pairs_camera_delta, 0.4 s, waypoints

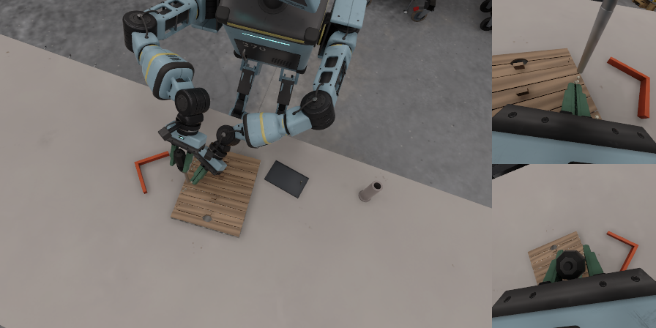R -200 1 890, -28 80 53, -89 -42 16, 35. L -186 59 1071, -61 76 24, -71 -65 27, 2. Base. Camera 1811, 5 -43 -90

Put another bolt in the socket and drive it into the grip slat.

R: position x=+5 y=-3 z=+0 rotation rx=+0.0 ry=+0.1 rz=+0.0 grip=-35 | L: position x=-2 y=+1 z=-7 rotation rx=+0.0 ry=+0.8 rz=+1.8 grip=-2 | base forward=+0 left=+0 turn_left=+0.0
